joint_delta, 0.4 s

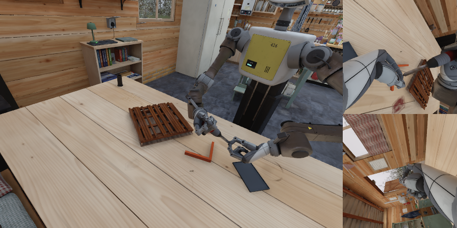R joints 47 -1 -26 67 128 -22 41, 720 228 314, -5 71 70, 82 43 -38, 0, tips 25 84 119, 26 83 97, 6 37 64, -12 33 60. L joints 19 68 -42 117 75 -23 109, 585 238 133, 14 -98 -14, -67 -20 71, 0, tips 19 -45 122, 20 -56 123, 7 -48 68, -11 -47 60. Torso joints 729. Base. Camera 1104 475 605, -50 -65 -57, -83 55 9

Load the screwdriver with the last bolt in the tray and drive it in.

R500501497502500504503501t503512490i500494498m500502497r500502497 L544500507429830455227501t500492496i501506496m500500500r500500500 B500500500
